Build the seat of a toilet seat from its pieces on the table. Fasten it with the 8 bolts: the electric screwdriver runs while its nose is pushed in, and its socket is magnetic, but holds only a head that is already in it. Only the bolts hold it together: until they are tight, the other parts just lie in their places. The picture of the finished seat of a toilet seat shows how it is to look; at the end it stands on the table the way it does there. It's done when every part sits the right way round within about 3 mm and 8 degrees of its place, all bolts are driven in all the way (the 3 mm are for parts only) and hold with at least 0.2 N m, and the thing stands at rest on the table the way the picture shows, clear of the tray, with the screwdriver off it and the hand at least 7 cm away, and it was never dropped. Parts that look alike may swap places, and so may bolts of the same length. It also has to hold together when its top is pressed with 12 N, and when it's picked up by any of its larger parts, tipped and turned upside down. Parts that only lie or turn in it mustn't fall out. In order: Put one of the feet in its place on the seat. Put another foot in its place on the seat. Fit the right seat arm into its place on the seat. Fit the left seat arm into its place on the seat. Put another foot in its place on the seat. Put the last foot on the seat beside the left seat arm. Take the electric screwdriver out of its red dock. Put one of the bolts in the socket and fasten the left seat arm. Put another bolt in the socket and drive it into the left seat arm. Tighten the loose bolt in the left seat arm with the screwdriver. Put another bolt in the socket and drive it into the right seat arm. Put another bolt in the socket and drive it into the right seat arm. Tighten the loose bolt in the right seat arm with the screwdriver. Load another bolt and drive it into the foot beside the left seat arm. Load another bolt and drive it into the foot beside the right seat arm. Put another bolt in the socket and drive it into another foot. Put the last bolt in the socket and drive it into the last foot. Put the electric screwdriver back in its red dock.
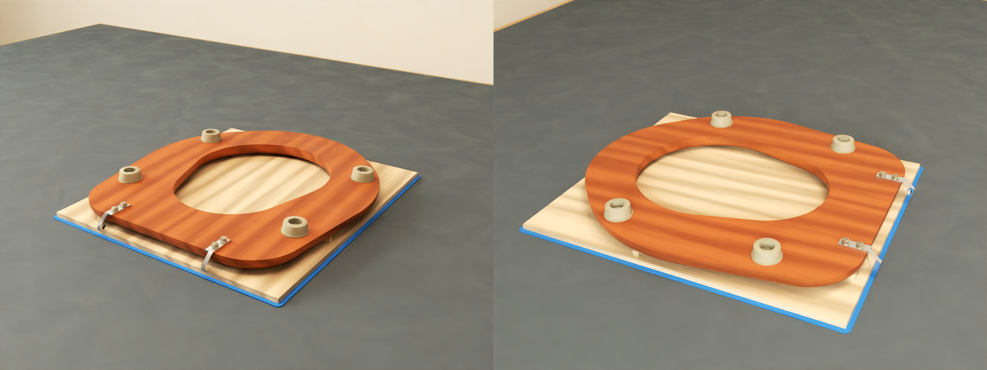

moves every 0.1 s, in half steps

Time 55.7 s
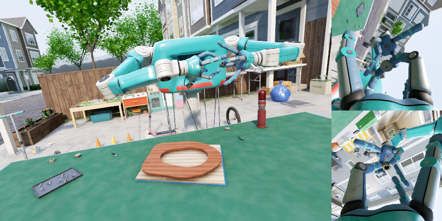C515 R552505431599500515496403525038t500474623i596500609m500526623r404500609e434517453 L557505433401499483517475405019t500517611i583500618m500485611r415500618e665502488

R530496506
R526496505
R519496504
R511496502
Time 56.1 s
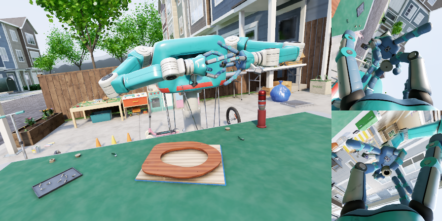C515 R558505432599501514497403526038t500474623i596500609m500526623r404500609e438515451 L557505433401499483517475405019t500517611i583500618m500485611r415500618e665502488

R507498504
hold
hold
Rt500502500m500499500
Rt500505500m500495500
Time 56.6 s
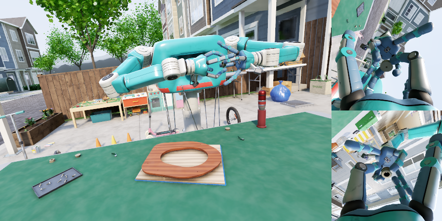C515 R559505432599501514497403526038t500475623i596500609m500526623r404500609e439515450 L557505433401499483517475405019t500517611i583500618m500485611r415500618e665502488

Rt500505500
Rt500505500m500495500
Rt500505500m500495500
Rt500505500m500495500
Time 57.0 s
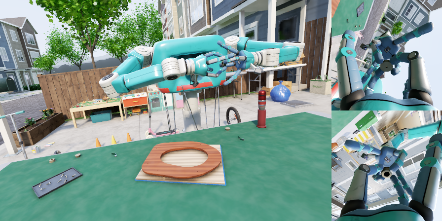C515 R559505432599501514497403526025t500481623i596500609m500520623r404500609e439515450 L557505433401499483517475405019t500517611i583500618m500485611r415500618e665502488

Rt500505500m500495500
Rt500500499m500495500
Rt500503499m500497499
Rt500506497i498500502m500493496r502500502
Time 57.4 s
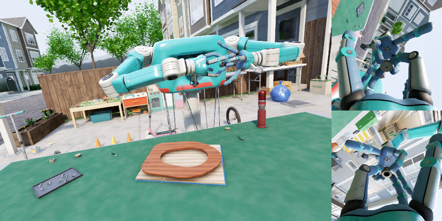C515 R559505432599501514497403526022t500482623i596500609m500517624r404500609e439515450 L557505433401499483517475405019t500517611i583500618m500485611r415500618e665502488

Ri496500504r504500504
Rt500506498i495500504m500493497r505500504
Ri495500504r505500504 Lt500497499
Ri496500503r504500503
Ri495500503r505500503
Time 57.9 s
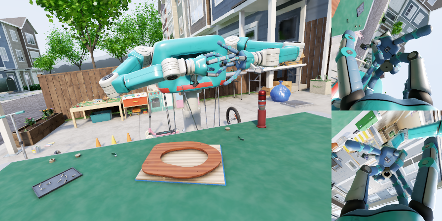C515 R559505432599501514497403526020t500484623i589500614m500517623r411500614e439515450 L557505433401499483517475405019t500517611i583500618m500485611r415500618e665502488

Ri496500503r504500503
Ri496500503r504500503
Ri496500503r504500503
Ri498500501r502500501
hold
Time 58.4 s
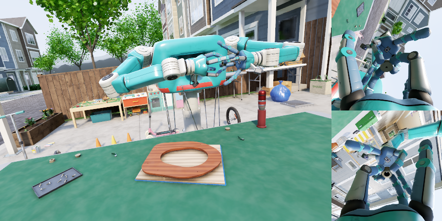C515 R559505432599501514497403526019t500484623i585500617m500516623r415500617e439515450 L557505433401499483517475405019t500517611i583500618m500485611r415500618e665502488

hold
Ri499500501r501500501
Ri498500501r502500501
Lt500499499m500502499r498500499
Ri499500500r501500500 Lt500501500m500501500r499500500
Lt500502500m500498500
R499496501 L500498503t500503500m500497500
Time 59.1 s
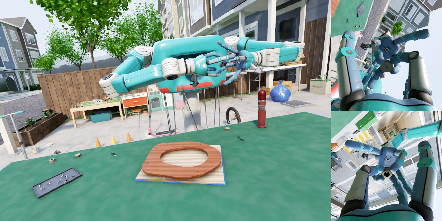C515 R559505432599501514497403526019t500484623i583500618m500516623r417500618e439515450 L557505433401499483517475405022t500519611i583500618m500484611r416500618e665502488

R494496500 L509498503t500501500m500499500
R487498499 L520496505t500501500m500498500
R474502498495500506500 L537496507499500499500t500507501i506500497m500492500r494500496
R459510500486500512500 L553498511496500496500t500506500i509500494r495500497
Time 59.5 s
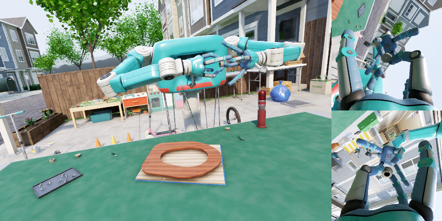C515 R556506431599503514499404527019t500484623i583500618m500517623r417500618e436514451 L562506433402500483517475405027t500521611i584500618m500481611r416500618e667501491

R443522502474496519500e454474514 L560508518491502489500i510500493r491500493
R431536504461494530500 L560522526482504478500i505500496r495500496
R425546504453490535500 L551538534469506466500r494500495
R428556507450486538500 L538554541460510455500i503500497r494500495
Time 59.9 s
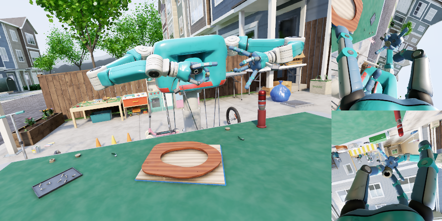C515 R540516432594531514518419556019t500484623i583500618m500517623r417500618e425506455 L575513440403517484506455411038t500526611i592500613m500475611r408500612e674495500

R430566508449480540500 L524564547456516445500i503500497
R434572509450476541500 L511570549454520441500i503500497
R437574509452474543500 L503574552454526441500i506500494
R438572510455470542500 L499576554456530442500
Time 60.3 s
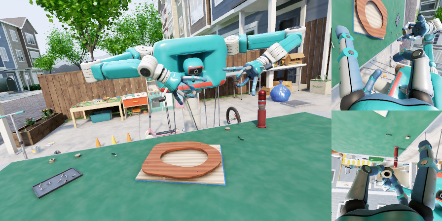C515 R525534434576563512525454585019t500484623i583500618m500517623r417500618e418497457 L578531451416553487468433433038t500526611i592500612m500474611r404500609e676484502

R441570510457466542500 L497578552460534443500
R445570506460464542500 L493576551466540443500i503500497
R448572506466462542500 L492576547468544443500t500499500i503500497m500501500
R448576509469460542500 L494578544471548443500
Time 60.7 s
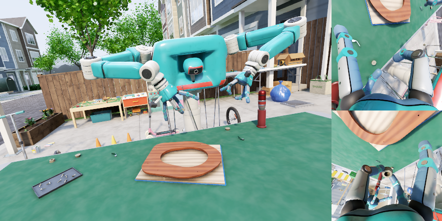C515 R511552435549587509508486599019t500484623i583500618m500517623r417500618e418493456 L577550462442581492425443468037t500525611i593500612m500475611r404500608e670475492

R447578510473458543500 L494582541476552444500
R449580510476456543500 L491584541481554447500
R455582507479454543500 L490588540486556448500
R465582508484458540500 L487586537491554451500e396538418
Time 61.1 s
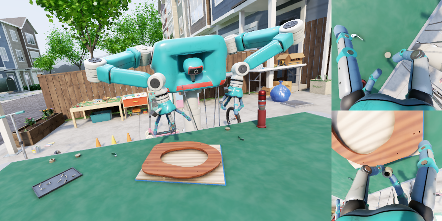C515 R500571437516599503476501597019t500484623i583500618m500516623r417500618e423496453 L577570470476597498403476511036t500525611i593500612m500475611r404500608e655481475

R473574508490466534500e539528479 L487580532496548458500
R479560508494476524500 L491568524499536466500
R487542505495484514500 L495550517499524477500
R495530506497492509500 L499536513500514489500
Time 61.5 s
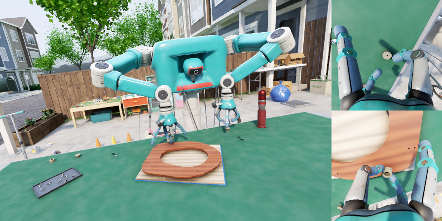C515 R495584438499600500460499592019t500484623i583500618m500516623r417500618e429502450 L575584475498600500406498535036t500525611i593500612m500475611r404500608e635489464

R499512501 L500516506
R499504501 L500504503501500499500
hold
hold
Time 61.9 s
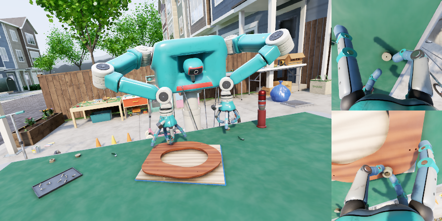C515 R495586438499600500459500591019t500484623i583500618m500516623r417500618e430503450 L576586475499600500407499535036t500525611i593500612m500475611r404500608e634491464

hold
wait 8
R500498503
R500502503499500499500
R502506504
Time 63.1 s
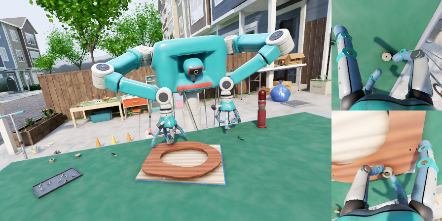C515 R495586438499600500460500592019t500484623i583500618m500516623r417500618e430504450 L576586475499600500406499535036t500525611i593500612m500475611r404500608e634491464

R500506503499500499500
R499504501
R499502501
R501500501
Rt500504498m500495498
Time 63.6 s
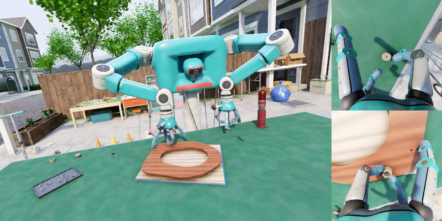C515 R495588438500600499460501592019t500484623i583500618m500516623r417500618e430505451 L576586475499600500406499535036t500525611i593500612m500475611r404500608e634491464

Rt500501499m500498499
Rt500499500m500501500
Rt500497500m500502500
Rt500496500m500504500
Rt500495500m500505500
hold
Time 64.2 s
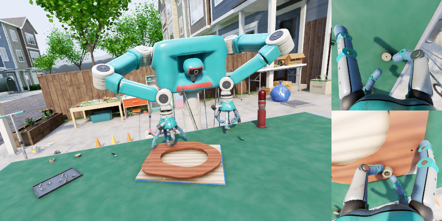C515 R496588438500600499460501591024t500481623i583500618m500519622r417500618e430505451 L576586475499600500406499535036t500525611i593500612m500475611r404500608e634491464

Rt500496501m500505501
Rt500492501i503500498m500508501r497500498
Rt500491501i508500495m500509501r492500495
Rt500491501i509500494m500510502r491500494
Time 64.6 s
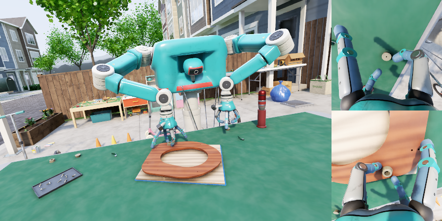C515 R496588438500600499460501591037t500474623i587500615m500524622r412500615e430505451 L576586475499600500406499535036t500525611i593500612m500475611r404500608e634491464

Ri508500494r492500494
R499496501i506500495m500507502r494500495
R499488504t500501499i505500496m500500501r495500496
R499476504t500507498i500500501m500494498r500500501
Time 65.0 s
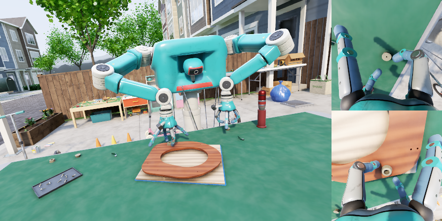C515 R495587438500600499460501591045t500471623i594500610m500529624r406500610e430504451 L576586475499600500406499535036t500525611i593500612m500475611r404500608e634491464

R500462500i496500503m500491497r504500503
R500454500i495500504
R500462500i495500504m500496499r504500503
R500474500t500497502i505500496m500504502r492500493
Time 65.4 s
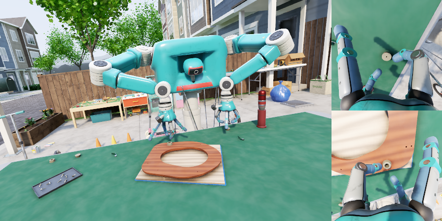C515 R495579438500600499460501591030t500477622i590500613m500520621r412500616e428500450 L576586475499600500406499535036t500525611i593500612m500475611r404500608e634491464

R501486501r490500492
hold
R500496503t500499500r497500497
hold
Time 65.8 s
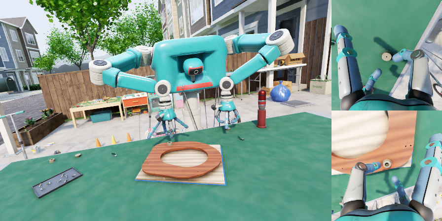C515 R495578438500600499460501591037t500474623i596500609m500525623r404500609e428499450 L576586475499600500406499535036t500525611i593500612m500475611r404500608e634491464

hold
hold
hold
hold
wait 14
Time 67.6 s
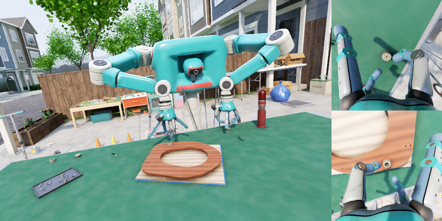C515 R496578438500600499460501591038t500474623i596500609m500525623r404500609e428499450 L576586475499600500406499535036t500525611i593500612m500475611r404500608e634491464

hold
hold
hold
hold
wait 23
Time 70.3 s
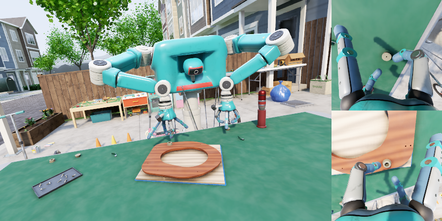C515 R496578438500600499460501591038t500474623i596500609m500525623r404500609e428499450 L576586475499600500406499535036t500525611i593500612m500475611r404500608e634491464

hold
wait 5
L500500503
L500506503
L500516503
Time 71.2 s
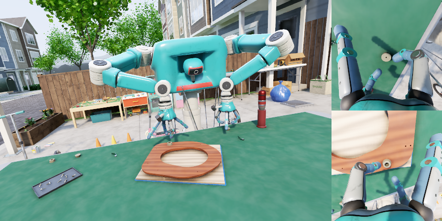C515 R496578438500600499460501591038t500474623i596500609m500525623r404500609e428499450 L576588475499600500406499535036t500525611i593500612m500475611r404500608e634492464

L501526501
L503532500
L501528501
L500520500
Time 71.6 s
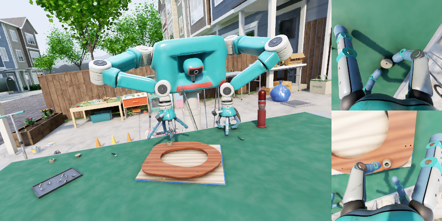C515 R496578438500600499460501591038t500474623i596500609m500525623r404500609e428499450 L576594475499600501406499535036t500525611i593500612m500475611r404500608e633497465

L500512500
L500506500
hold
Li505500496
Lt500496500i504500497m500505500
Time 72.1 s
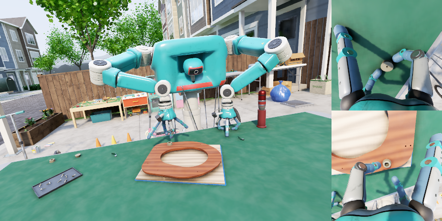C515 R496578438500600499460501591038t500474623i596500609m500525623r404500609e428499450 L576596475499600500406499535036t500525611i593500612m500475611r404500608e633499465

hold
Lt500496500
Lt500497500m500505500
Lt500497500m500504500
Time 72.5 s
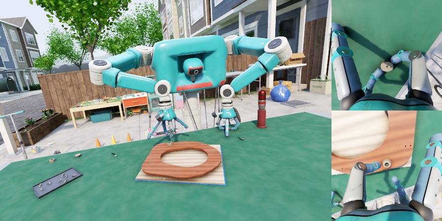C515 R496578438500600499460501591038t500474623i596500609m500525623r404500609e428499450 L576596475499600500406499535027t500520611i596500609m500480611r404500608e633499465

Lt500497500m500504500
Lt500497500m500505500
Lt500501500m500501500
Lt500499499i498500501m500503498r501500501
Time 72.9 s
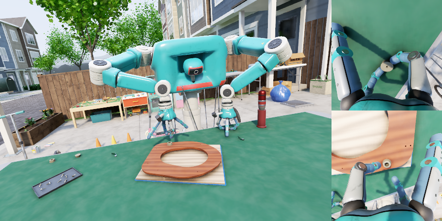C515 R495578438500600499460501591038t500474623i596500609m500525623r404500609e428499450 L576596475499600500406499535021t500518611i596500608m500483611r404500608e633499465

Lt500498498i496500504m500503497r504500503
Lt500496498i495500504m500504498r505500504
L499494501t500497499i495500504r505500504
L499490501i495500504r505500504
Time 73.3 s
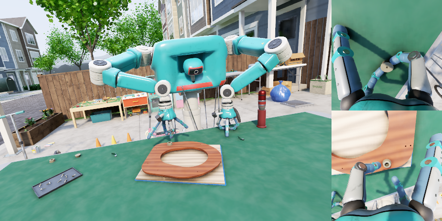C515 R496578438500600499460501591038t500474623i596500609m500525623r404500609e428499450 L576596475499600500406499535020t500518610i592500612m500484610r408500612e633499465

L499484501i495500504r505500504
L499476501i494500504r505500504
L500466500i496500503r503500502
L500460500r501500501
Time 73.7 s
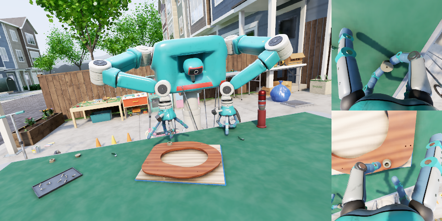C515 R496578438500600499460501591038t500474623i596500609m500525623r404500609e428499450 L576593475499600500406499535020t500518611i587500616m500484610r413500616e634496465

L499462501i498500501r499500499
L500472503i499500500r500500499
Lr499500499
L500494500i498500501
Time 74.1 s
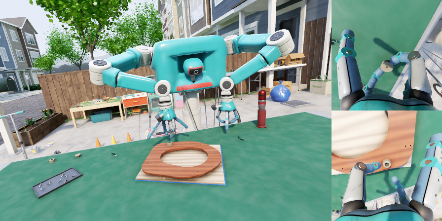C515 R495578438500600499460501591038t500474623i596500609m500525623r404500609e428499450 L576586475499600500406499535020t500518611i584500617m500484610r415500618e635492464

hold
hold
hold
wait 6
R503490500501504496500 L499490499499496504500e504490501
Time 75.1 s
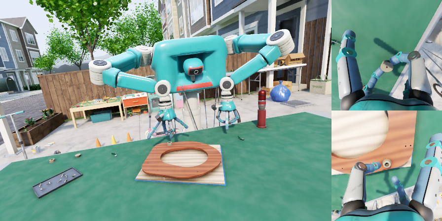C515 R496578438500600499460501591038t500474623i596500609m500525623r404500609e428499450 L576586475499600500406499535020t500518611i582500618m500484610r415500617e635492464

R507480498502510489500 L498480493499490510500
R514466497505520480500 L498464484499478518500
R523450496510532471500 L496448477500466530500
R532432492516542460500 L496430469503456538500
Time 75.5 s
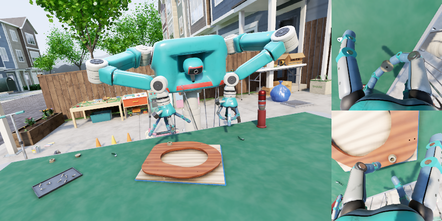C515 R499571437514599503474501597038t500474623i596500609m500525623r404500609e424497453 L575579471484599498403485520020t500518611i582500618m500484610r415500617e644488468

R538420489521548454500e460478525 L495418462506448547500
R539414487527550451500 L493412458512446552500
R544414489531548450500 L492412459517448552500
R546414489538546451500 L489412456520450552500t500497499e553476552
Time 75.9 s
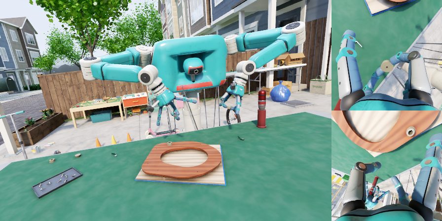C515 R509553435551586509509485598038t500474623i596500609m500525623r404500609e416494458 L572561462451587494415451479020t500518611i582500618m500484610r415500617e661482481

R544414489542542452500 L489414454524452553500
R544416492545538452500 L489414454529456554500
R544418494549534453500 L489416454533460556500
R547416494554530454500 L487416455536464555500m500504498
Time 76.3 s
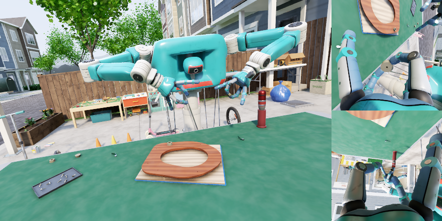C515 R520534433581557514524446581038t500474623i596500609m500525623r404500609e414497461 L569541452423563488453432443019t500517611i582500618m500484611r415500617e669482491

R548418490557524454500 L486418457540468557500
R551418490557520454500 L485416458544474558500
R553422490557516457500 L482416461546478557500
R559430495550510462500 L478418463544484555500
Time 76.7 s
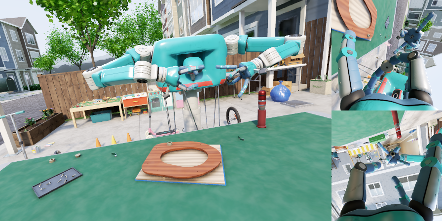C515 R532515430597520516511412546038t500474623i596500609m500525623r404500609e418507460 L565523442406530485495445417019t500517611i582500618m500484611r415500617e671495495

R562442501539506470500 L472422463541488552500
R558456505526502481500 L471434467534492543500
R547472508512500490500 L474450475526496530500
R534486507505500494500 L480466484516498518500
